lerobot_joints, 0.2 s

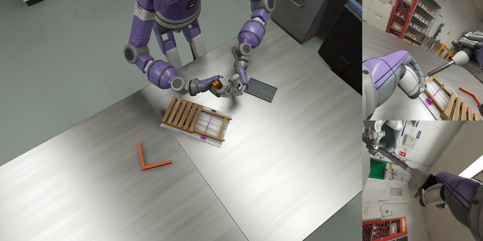R joints 21 29 -10 105 -35 27 5, 537 -149 234, 99 14 0, -12 85 51, 0, tips 35 62 103, 20 36 70, 5 35 69, -9 32 64. L joints 49 32 -68 102 -25 -22 136, 471 -77 103, 15 -90 -42, -99 -12 -8, 0, tips 18 -41 105, 19 -53 107, 7 -45 63, -10 -43 56. Torso joints 456. Base. Camera 899 -590 1100, -39 22 -89, 55 84 -3
{"right_j1.pos": 20.9, "right_j2.pos": 28.7, "right_j3.pos": -9.5, "right_j4.pos": 105.4, "right_j5.pos": -35.4, "right_j6.pos": 27.2, "right_j7.pos": 5.0, "right_grip.pos": 0, "right_thumb_x.pos": 35.1, "right_thumb_y.pos": 62.0, "right_thumb_z.pos": 103.5, "right_index_x.pos": 19.6, "right_index_y.pos": 36.2, "right_index_z.pos": 69.6, "right_middle_x.pos": 5.2, "right_middle_y.pos": 35.3, "right_middle_z.pos": 69.0, "right_ring_x.pos": -9.1, "right_ring_y.pos": 31.7, "right_ring_z.pos": 64.3, "left_j1.pos": 49.3, "left_j2.pos": 31.6, "left_j3.pos": -67.7, "left_j4.pos": 101.6, "left_j5.pos": -25.1, "left_j6.pos": -22.1, "left_j7.pos": 135.8, "left_grip.pos": 0, "left_thumb_x.pos": 18.3, "left_thumb_y.pos": -41.3, "left_thumb_z.pos": 105.5, "left_index_x.pos": 19.1, "left_index_y.pos": -53.1, "left_index_z.pos": 106.9, "left_middle_x.pos": 6.8, "left_middle_y.pos": -44.5, "left_middle_z.pos": 63.2, "left_ring_x.pos": -10.0, "left_ring_y.pos": -43.1, "left_ring_z.pos": 55.8, "t1.pos": 456.5, "forward.pos": 0.0, "left.pos": 0.0, "turn_left.pos": 0.0}

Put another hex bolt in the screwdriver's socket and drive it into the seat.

{"right_j1.pos": 21.1, "right_j2.pos": 28.9, "right_j3.pos": -10.0, "right_j4.pos": 105.1, "right_j5.pos": -35.7, "right_j6.pos": 27.1, "right_j7.pos": 5.1, "right_grip.pos": 0, "right_thumb_x.pos": 34.3, "right_thumb_y.pos": 64.2, "right_thumb_z.pos": 102.2, "right_index_x.pos": 21.6, "right_index_y.pos": 46.3, "right_index_z.pos": 56.6, "right_middle_x.pos": 4.8, "right_middle_y.pos": 45.3, "right_middle_z.pos": 58.0, "right_ring_x.pos": -10.8, "right_ring_y.pos": 42.7, "right_ring_z.pos": 51.4, "left_j1.pos": 49.3, "left_j2.pos": 31.5, "left_j3.pos": -67.7, "left_j4.pos": 101.5, "left_j5.pos": -25.2, "left_j6.pos": -22.0, "left_j7.pos": 135.8, "left_grip.pos": 0, "left_thumb_x.pos": 19.3, "left_thumb_y.pos": -47.3, "left_thumb_z.pos": 101.5, "left_index_x.pos": 20.2, "left_index_y.pos": -48.7, "left_index_z.pos": 104.3, "left_middle_x.pos": 6.7, "left_middle_y.pos": -44.6, "left_middle_z.pos": 63.1, "left_ring_x.pos": -9.9, "left_ring_y.pos": -43.3, "left_ring_z.pos": 56.4, "t1.pos": 456.5, "forward.pos": 0.0, "left.pos": 0.0, "turn_left.pos": 0.0}
